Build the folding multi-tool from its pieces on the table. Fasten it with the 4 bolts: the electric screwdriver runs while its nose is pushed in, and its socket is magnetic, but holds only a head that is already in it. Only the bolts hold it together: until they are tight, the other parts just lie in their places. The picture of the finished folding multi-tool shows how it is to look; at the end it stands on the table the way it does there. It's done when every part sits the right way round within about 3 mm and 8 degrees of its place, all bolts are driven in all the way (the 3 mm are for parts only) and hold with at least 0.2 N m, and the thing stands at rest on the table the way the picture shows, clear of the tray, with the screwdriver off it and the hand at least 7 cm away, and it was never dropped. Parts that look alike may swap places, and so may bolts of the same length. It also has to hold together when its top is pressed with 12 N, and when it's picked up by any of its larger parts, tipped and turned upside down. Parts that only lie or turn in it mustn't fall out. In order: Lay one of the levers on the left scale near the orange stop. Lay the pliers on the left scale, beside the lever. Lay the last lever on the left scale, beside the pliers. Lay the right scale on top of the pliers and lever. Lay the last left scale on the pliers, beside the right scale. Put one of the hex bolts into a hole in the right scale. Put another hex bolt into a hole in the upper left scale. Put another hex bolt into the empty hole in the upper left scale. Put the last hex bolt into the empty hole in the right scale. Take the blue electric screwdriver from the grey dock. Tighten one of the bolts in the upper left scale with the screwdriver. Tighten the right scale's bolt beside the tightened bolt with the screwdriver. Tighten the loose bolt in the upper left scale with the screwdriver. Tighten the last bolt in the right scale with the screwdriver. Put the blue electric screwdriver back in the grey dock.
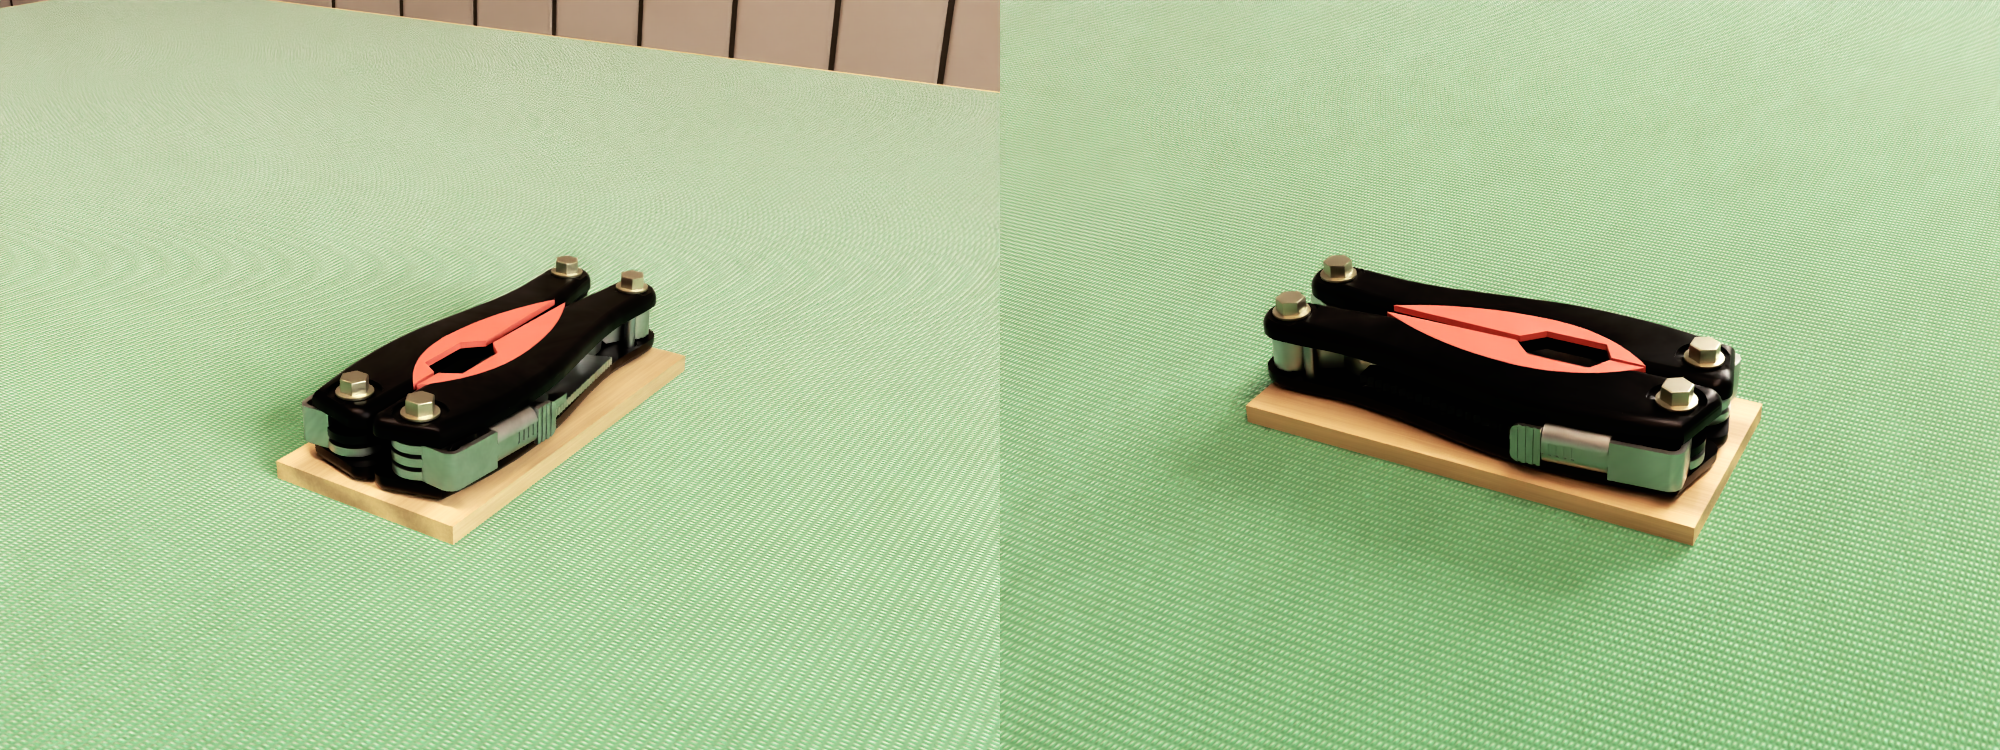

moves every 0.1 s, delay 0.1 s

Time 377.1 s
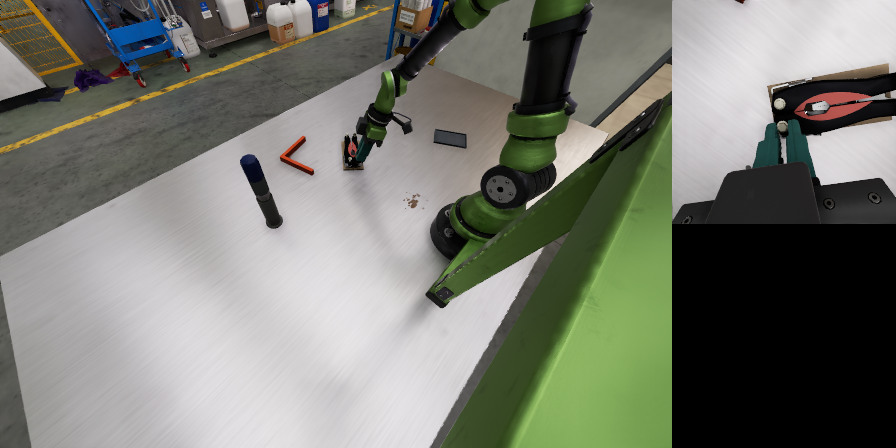C558 R517623390473596497496502600011e567509353

R500501500500500508500
R501502500500500509500
R502502500500500507500
R501502500500500504500
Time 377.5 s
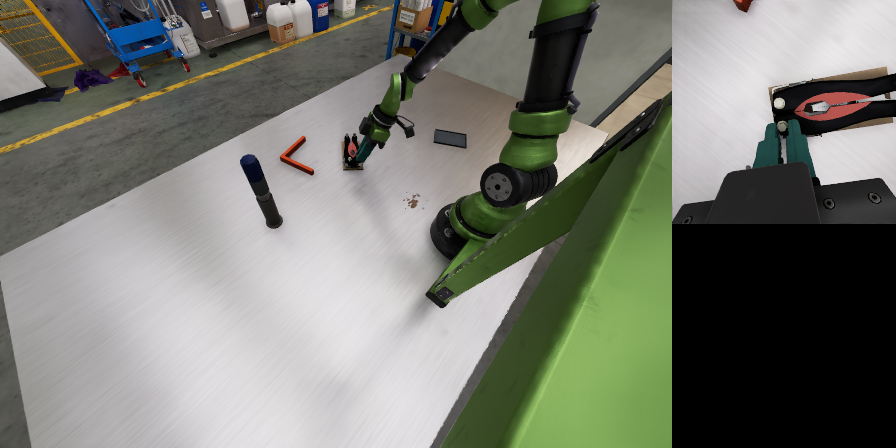C558 R517623390462592497496501600011e572509356

hold
hold
hold
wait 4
R500501500
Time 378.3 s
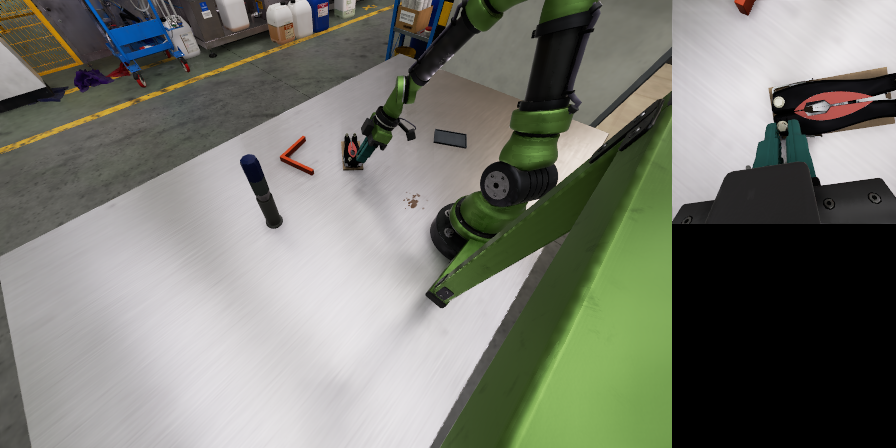C558 R518624390460592497496501600011e572509357

hold
R500501500500500500515
R500501500500500500505
hold
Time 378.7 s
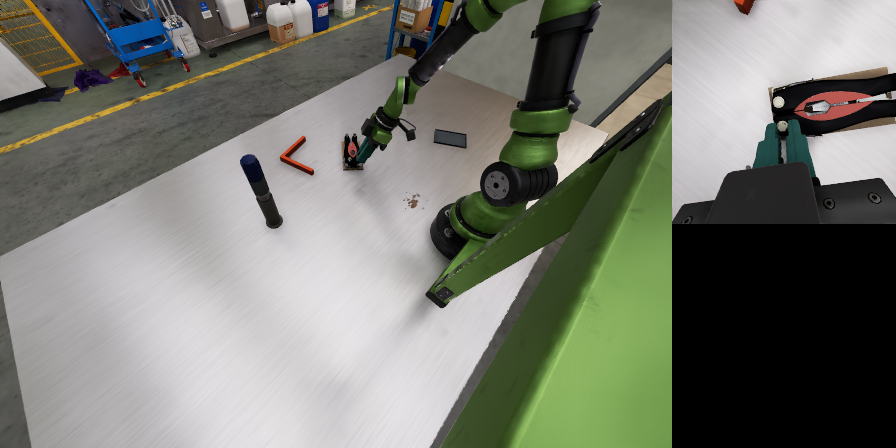C558 R518624390460592497496501600011e572510357

hold
hold
hold
R500499500
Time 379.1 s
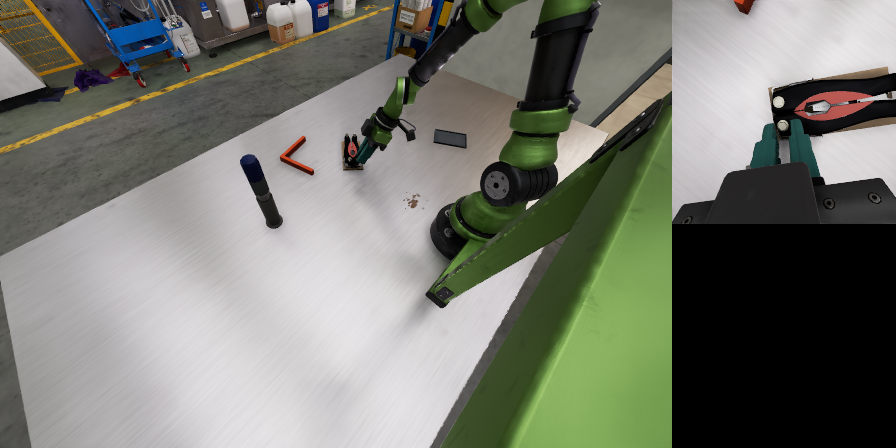C558 R518624390460592497496501600016e572510357

R501496500
R501492500
R501487501
R500483501
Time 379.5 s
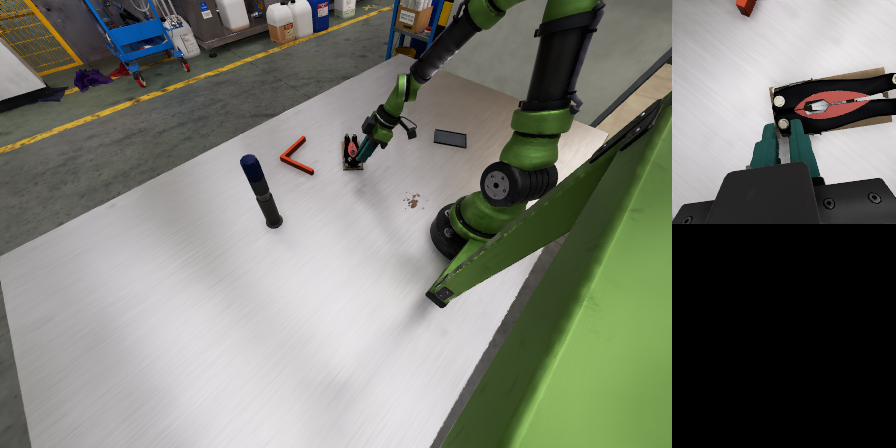C558 R518621390460592497496501600016e573508354

R500488500
hold
hold
hold
hold
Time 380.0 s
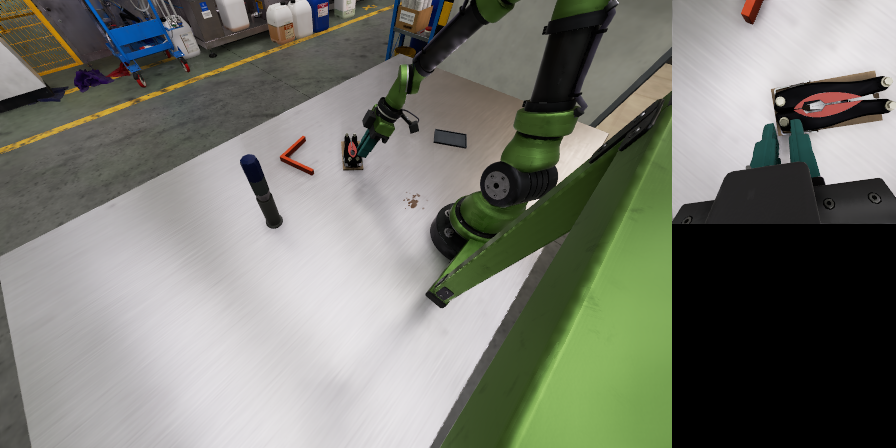C558 R518618390460592497496501600016e574507352

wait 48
R499499500500500500540
R499488500500500500540
R499475499500501500540
R496464497499502499540
R492458495498504498540
